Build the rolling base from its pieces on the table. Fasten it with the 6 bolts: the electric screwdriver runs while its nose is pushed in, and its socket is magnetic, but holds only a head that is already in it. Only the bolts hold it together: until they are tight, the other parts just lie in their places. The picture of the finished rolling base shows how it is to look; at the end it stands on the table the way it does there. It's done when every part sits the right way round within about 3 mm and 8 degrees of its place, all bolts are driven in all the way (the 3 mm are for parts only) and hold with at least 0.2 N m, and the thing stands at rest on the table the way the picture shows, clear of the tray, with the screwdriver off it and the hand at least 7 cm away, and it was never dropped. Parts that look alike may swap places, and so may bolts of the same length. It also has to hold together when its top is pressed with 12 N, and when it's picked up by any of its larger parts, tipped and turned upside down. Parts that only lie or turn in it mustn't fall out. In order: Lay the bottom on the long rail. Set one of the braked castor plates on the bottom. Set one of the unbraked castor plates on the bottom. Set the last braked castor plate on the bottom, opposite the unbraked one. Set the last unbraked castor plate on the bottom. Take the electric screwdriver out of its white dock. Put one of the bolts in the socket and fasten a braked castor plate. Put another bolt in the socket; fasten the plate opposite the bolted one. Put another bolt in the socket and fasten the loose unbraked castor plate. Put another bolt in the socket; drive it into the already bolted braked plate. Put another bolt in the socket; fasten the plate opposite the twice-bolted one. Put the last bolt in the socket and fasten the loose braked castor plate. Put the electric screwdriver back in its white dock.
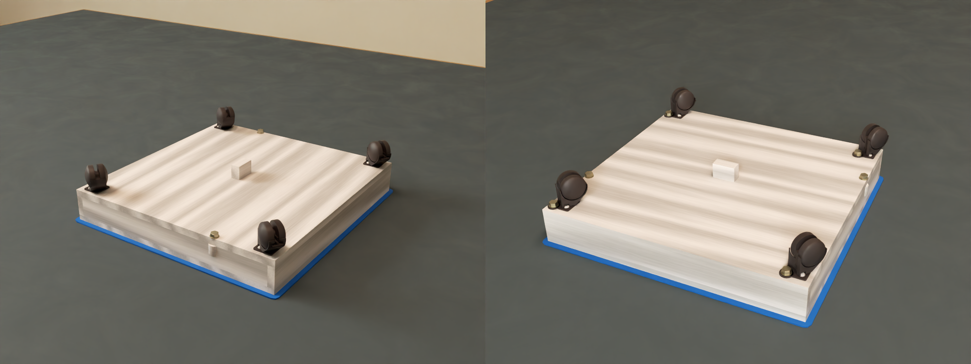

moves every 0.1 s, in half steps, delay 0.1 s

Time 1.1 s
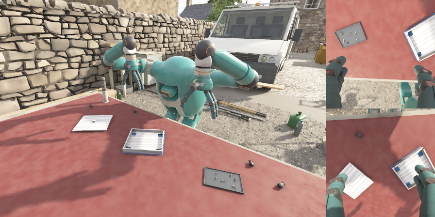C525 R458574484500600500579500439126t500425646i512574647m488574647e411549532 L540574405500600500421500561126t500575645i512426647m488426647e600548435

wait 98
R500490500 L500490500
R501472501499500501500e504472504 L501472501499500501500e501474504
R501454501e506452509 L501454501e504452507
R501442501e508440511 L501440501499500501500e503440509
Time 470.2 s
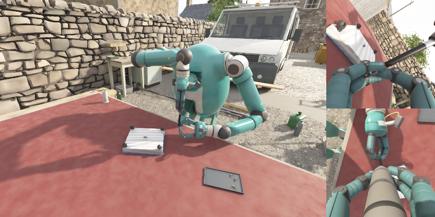C525 R525584437499600498488498401024t500479645i512521646m488520646e469537486 L524617438402500517509416553000t500504628i512497630m488497630e646612466

R500498500501468499500
R500498500499468499500
R500498500499468499500
R499500499500468500500
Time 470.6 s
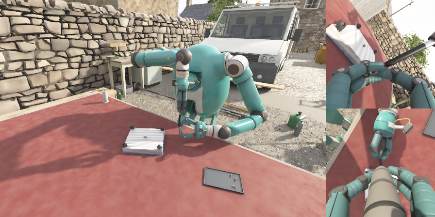C525 R525584437500600498512498401024t500479645i512521646m488520646e469537486 L524617438402500517509416553000t500504628i512497630m488497630e646612466

R499500499500468500500
R499498499500468500500
R500498500500468500500
R501498499500468500500
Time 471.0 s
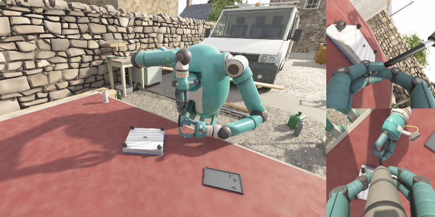C525 R525584437500600498536498407024t500479645i512521646m488520646e469537486 L524617438402500517509416553000t500503628i512497630m488497630e646612466

R501498499499468499500
R500498500499468499500
R500498500500468500500
R500498500500468500500
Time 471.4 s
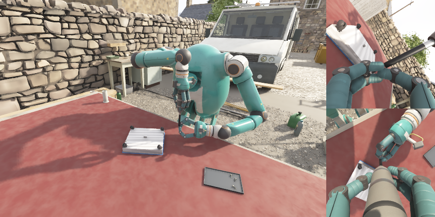C525 R525584436501600498560498420024t500479645i512521646m488520646e469538486 L524617438402500517509416553000t500503628i512498630m488497630e646612466

hold
R500500500499504499500
R500500500499522499500
R500500500500530500500
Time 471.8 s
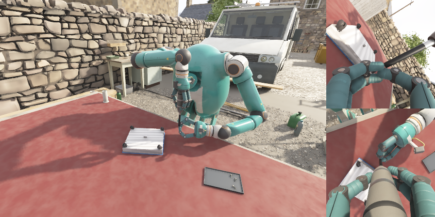C525 R525584436501600498558498419024t500479645i512521646m488520646e469538487 L524617438402500517509416553000t500503628i512497630m488497630e646612466

R500498500500522500500 Lt500497498i500503498
hold
R500500500 L500500500
hold
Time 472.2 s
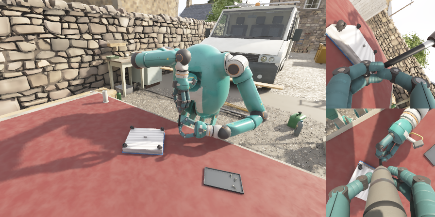C525 R525585436501600498550498413024t500479645i512521646m488520646e469538486 L524617438402500517509416553000t500503627i512498630m488497630e646612466

Re520584495
Lt500498500i500502499m500502499
R500500500 Lt500499500i500501499m500501499
R500496500 L499500501t500502501i500499500m500499500
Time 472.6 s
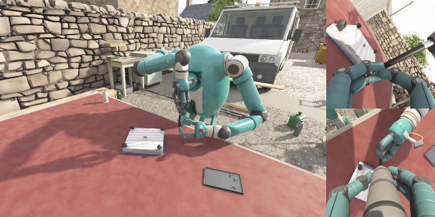C525 R525584436501600498550498413024t500479645i512521646m488520646e472549486 L524617438402500517509416553000t500503628i512498630m488497630e646612466

R501500501 L500508503t500502501
L500514500
L500516500
R500496500 L500518500
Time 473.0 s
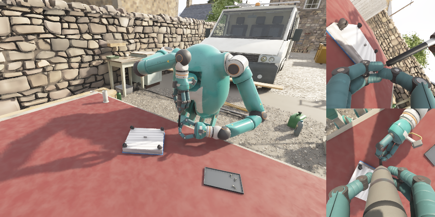C525 R525585436500600498550498413024t500479645i512521646m488520646e472549486 L524620438402500517509416553000t500505629i512497630m488496630e645612467

L500516500i500501500m500501500
L500510500i500500501
Li500499500
L501502499i500499500
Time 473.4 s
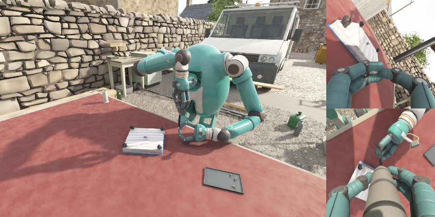C525 R525585436501600498550498413024t500479645i512521646m488520646e471549486 L524622438402500518510416553000t500505629i512496631m488496631e645613468

hold
hold
hold
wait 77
R500492500500502500500 L501500499499500499500
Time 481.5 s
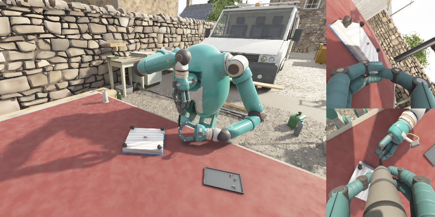C525 R525585436501600498550498413024t500479645i512521646m488520646e471549486 L525622438402500517509416553000t500505629i512496630m488496631e645613468

R499478501e494472500 L506500494493500496500
R487468507500510500500e479452507 L513500485486500491500
R456478515500532500500e453444526 L525500471475500483500
R427498523501552499500e433454543 L536500457464502474500
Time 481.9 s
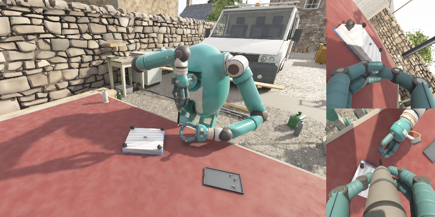C525 R519580439500600498535498406024t500479645i512521646m488520646e467541488 L529622433402512517502424565000t500505629i512496630m488496631e649609463

R410506528501562499500 L545500443454506467500
R406512529501566499500 L551504437450510462500
R406512529500568500500e438506560 L552500433446516461500t500502500i500499500m500498500
R408512531500568500500 L552502436447520459500t500505501i500496500m500496500
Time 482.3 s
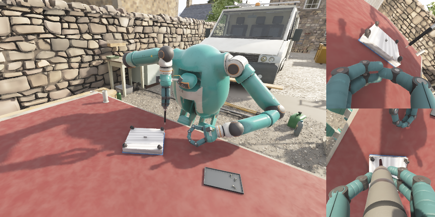C525 R501583444500600498492498400024t500479645i512521646m488520646e452539500 L538624421410541515492450586000t500505629i512496630m488496631e658592446

R406512532501566501500 L552502436450522460500t500506500i500494500m500494500
R406514532501566501500 L552506436454526458500
R406512532500568500500 L552504433456530457500t500503500
R408512531500566500500 L551504434458532457500i500498500m500498500
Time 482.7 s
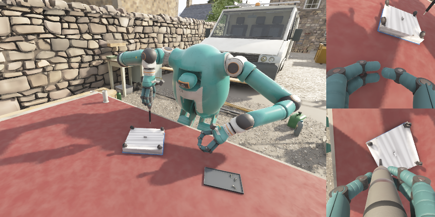C525 R478587452499600499440498420024t500479645i512521646m488520646e441541514 L552625405433574509503490599004t500511629i512490631m488490631e658575432

R409514530501564501500 L551504434461536457500
R417516527501560501500 L552504433463540455500t500501500i500498500m500498500
R442520520499542501500e481502541 L549504433468542456500i500499500
R466524511499524501500 L548506434473542454500t500501500i500499500
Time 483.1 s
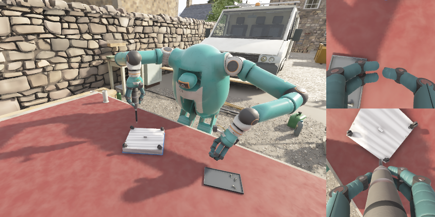C525 R463590457498600499416498446024t500479645i512521646m488520646e435542526 L562627392459591504529509595006t500512629i512489631m488489631e653564423

R486524505 L549506436477544453500t500501500
R496518501 L549506436480544450500t500501500i500499500m500499500
R500508500500500500500 L546508436484544452500
R500502500 L541512444489540457500
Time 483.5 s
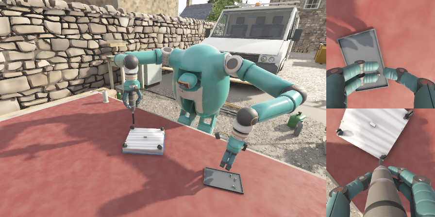C525 R461595458498600499413498450024t500479645i512521646m488520646e434544527 L574628378493600498561506579008t500513629i512488631m488488631e642561416

L525520468495524474500
L510524487497510489500
L503516497
hold
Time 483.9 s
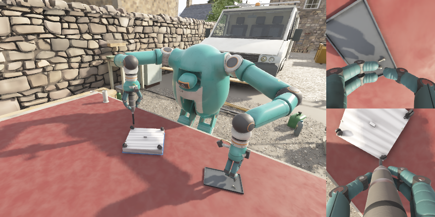C525 R461595458498600499413498450024t500479645i512521646m488520646e434544527 L577632373505600495570500571008t500513629i512488631m488488631e638563414

hold
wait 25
R500500500
R499506499
R497510497
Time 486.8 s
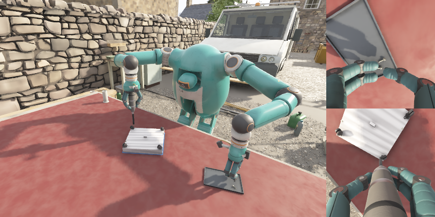C525 R461596457498600499413498450024t500479645i512521646m488520646e434545527 L577632373505600495570500571008t500513629i512488631m488488631e638563414

R500512497
R501510499
R500508500
R500504500
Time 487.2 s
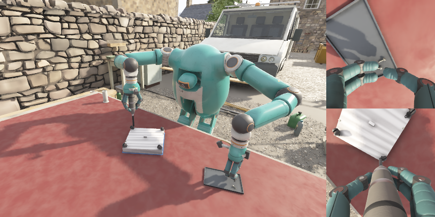C525 R461598457498600499413498450024t500479645i512521646m488520646e435546527 L577632373505600495570500571008t500513629i512488631m488488631e638563414

R500502500
R500502500
hold
R500500500
R501500501
hold
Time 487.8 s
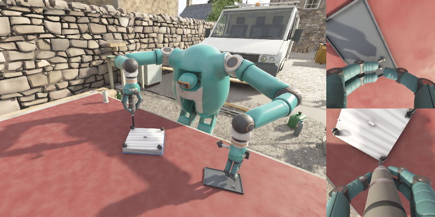C525 R461598457498600499413498450024t500479645i512521646m488520646e435546527 L577632373505600495570500571008t500513629i512488631m488488631e638563414

hold
R500498503
R499498501
hold
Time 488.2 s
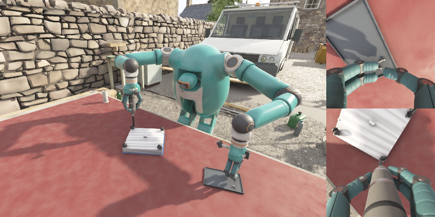C525 R461598458498600499413498450024t500479645i512521646m488520646e434546527 L577632373505600495570500571008t500513629i512488631m488488631e638563414

R497498497
hold
R500498497
R503500497
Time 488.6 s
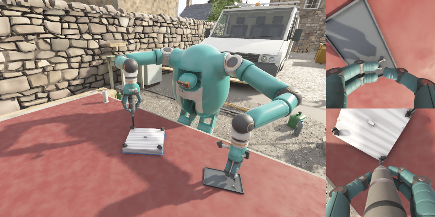C525 R461599457499600499413498450024t500479645i512521646m488520646e435546527 L577632373505600495570500571008t500513629i512488631m488488631e638563414

R504500499
hold
R501500504
hold
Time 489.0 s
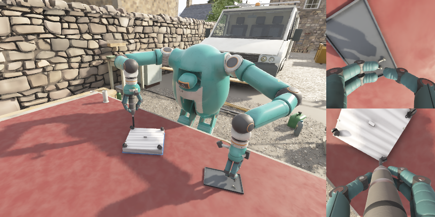C525 R461599457498600499413498450024t500479645i512521646m488520646e435547527 L577632373505600495570500571008t500513629i512488631m488488631e638563414

R497500503
hold
R497500500
R499500499
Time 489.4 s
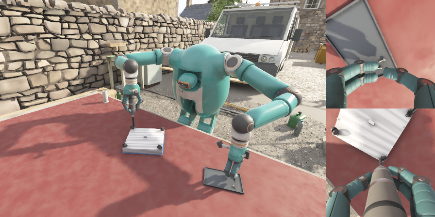C525 R461599458498600499413498450024t500479645i512521646m488520646e435547527 L577632373505600495570500571008t500513629i512488631m488488631e638563414

R500500497
R500500497
R501500499
R503500500
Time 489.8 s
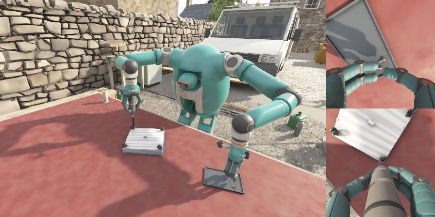C525 R461600457499600499413498450024t500479645i512521646m488520646e435547527 L577632373505600495570500571008t500513629i512488631m488488631e638563414

R501500501
R501500501
hold
R499502501
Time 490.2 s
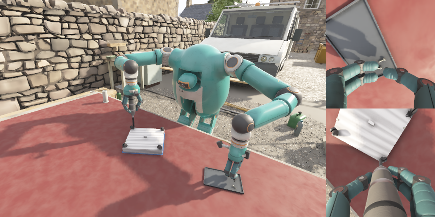C525 R461600457498600499413498450024t500479645i512521646m488520646e435547527 L577632373505600495570500571008t500513629i512488631m488488631e638563414

hold
hold
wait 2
Re521602490
hold
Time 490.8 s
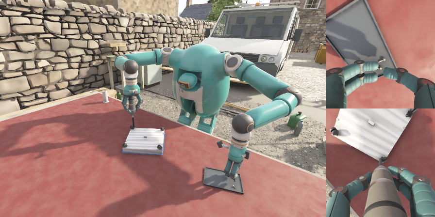C525 R461600457498600499414498450024t500479645i512521646m488520646e436554526 L577632373505600495570500571008t500513629i512488631m488488631e638563414

R499502501
hold
hold
hold
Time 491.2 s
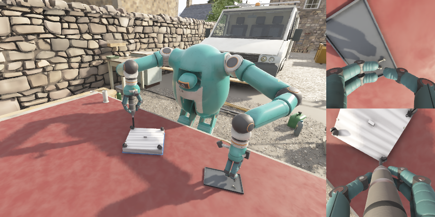C525 R461600457498600499413498450024t500479645i512521646m488520646e437560526 L577632373505600495570500571008t500513629i512488631m488488631e638563414

hold
hold
hold
hold
L500500500
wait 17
R500504500
R500506500
R500506500
R500506500
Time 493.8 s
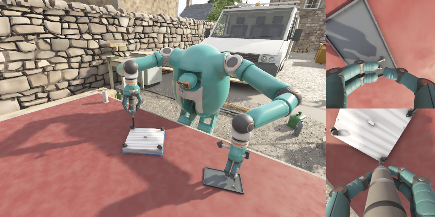C525 R461600457498600499413498450024t500479645i512521646m488520646e437560526 L577632373505600495570500571008t500513629i512488631m488488631e638563414

R500508500
hold
hold
R499506501
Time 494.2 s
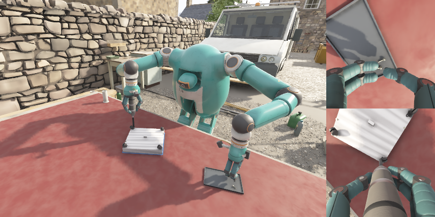C525 R461601457498600499413498450024t500479645i512521646m488520646e437560526 L577632373505600495570500571008t500513629i512488631m488488631e638563414

R499508501
hold
hold
hold
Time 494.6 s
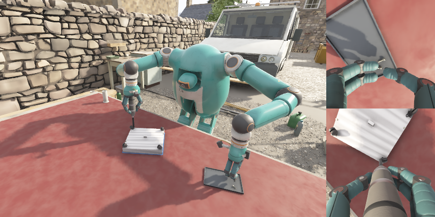C525 R461601457498600499413498450024t500479645i512521646m488520646e437560526 L577632373505600495570500571008t500513629i512488631m488488631e638563414

hold
hold
R499508501
hold
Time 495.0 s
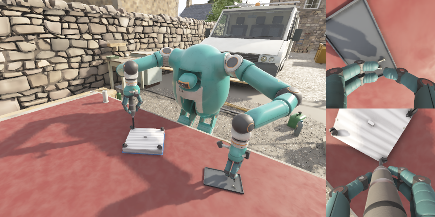C525 R461601457498600498413498450024t500479645i512521646m488520646e437560526 L577632373505600495570500571008t500513629i512488631m488488631e638563414

hold
hold
hold
R500508503
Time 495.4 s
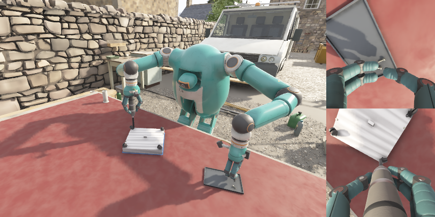C525 R461601457498600498413498450024t500479645i512521646m488520646e437561526 L577632373505600495570500571008t500513629i512488631m488488631e638563414

hold
hold
R500508500
hold
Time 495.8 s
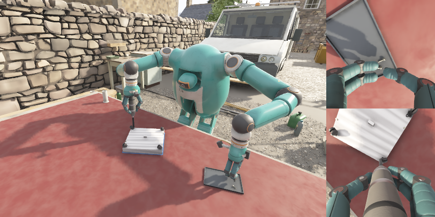C525 R461601457498600498413498450024t500479645i512521646m488520646e437561526 L577632373505600495570500571008t500513629i512488631m488488631e638563414

hold
hold
hold
hold
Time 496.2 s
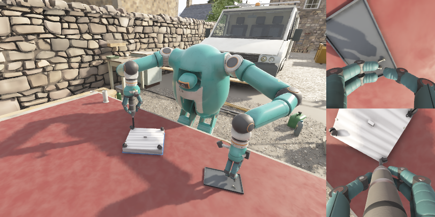C525 R461601457498600498413498450024t500479645i512521646m488520646e437561526 L577632373505600495570500571008t500513629i512488631m488488631e638563414

hold
hold
hold
hold
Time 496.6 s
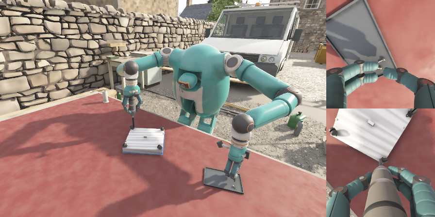C525 R461601457498600498413498450024t500479645i512521646m488520646e437561526 L577632373505600495570500571008t500513629i512488631m488488631e638563414

hold
R499510501
hold
R500508503
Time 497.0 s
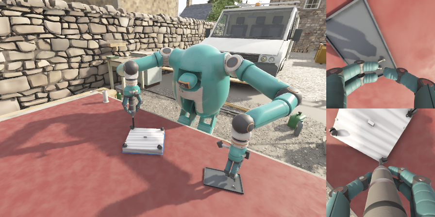C525 R461601457498600498413498450024t500479645i512521646m488520646e437561526 L577632373505600495570500571008t500513629i512488631m488488631e638563414

hold
hold
hold
hold
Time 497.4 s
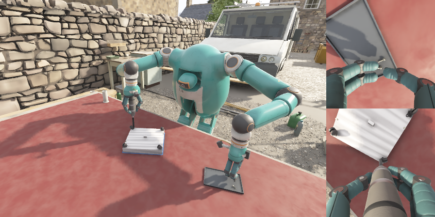C525 R461601457498600498413497450024t500479645i512521646m488520646e437561526 L577632373505600495570500571008t500513629i512488631m488488631e638563414

hold
hold
hold
hold
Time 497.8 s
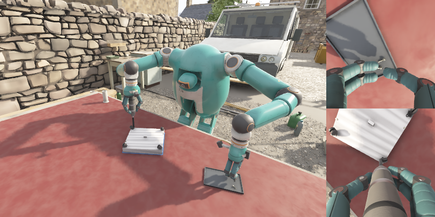C525 R461601457498600498413497450024t500479645i512521646m488520646e437561526 L577632373505600495570500571008t500513629i512488631m488488631e638563414

hold
hold
hold
hold
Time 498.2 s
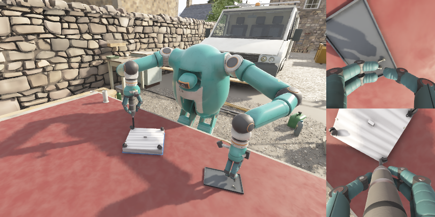C525 R461601457498600498413497450024t500479645i512521646m488520646e437561526 L577632373505600495570500571008t500513629i512488631m488488631e638563414

hold
Rm500486495
hold
hold
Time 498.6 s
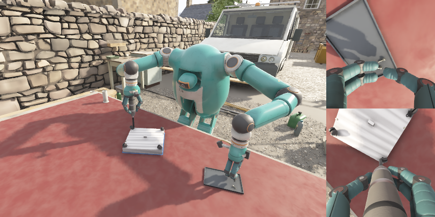C525 R461601457498600498413497450024t500479645i512521646m488520646e437561526 L577632373505600495570500571008t500513629i512488631m488488631e638563414

hold
R500510500
hold
hold
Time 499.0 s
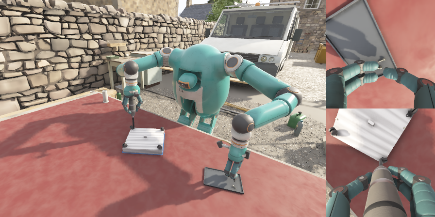C525 R461601457498600498413497450024t500479645i512521646m488520646e437561526 L577632373505600495570500571008t500513629i512488631m488488631e638563414

Ri500481493
hold
hold
hold
